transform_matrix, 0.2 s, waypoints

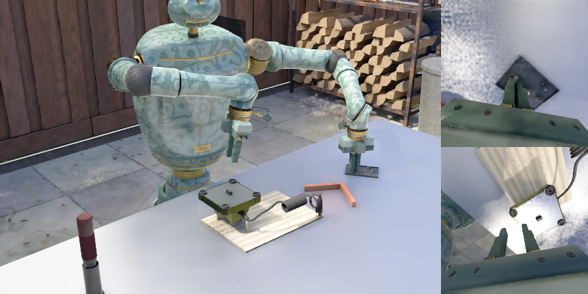R 460 -29 944, -2 -17 -99, 99 -13 0, 31. L 414 467 776, 0 0 -100, 24 97 0, 4. Base. Camera 1804 -674 1623, -84 38 -40, 42 91 -2
right matrix: 0.129 0.991 -0.024 0.460 0.977 -0.131 -0.168 -0.029 -0.170 -0.001 -0.985 0.944; gripper: 0.031
left matrix: -0.971 0.240 0.005 0.414 0.240 0.971 -0.001 0.467 -0.005 0.000 -1.000 0.776; gripper: 0.004
base: 0.000 0.000 0.000

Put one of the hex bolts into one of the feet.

left matrix: -0.971 0.239 0.006 0.414 0.239 0.971 0.000 0.466 -0.006 0.001 -1.000 0.785; gripper: 0.000
base: 0.000 0.001 0.000
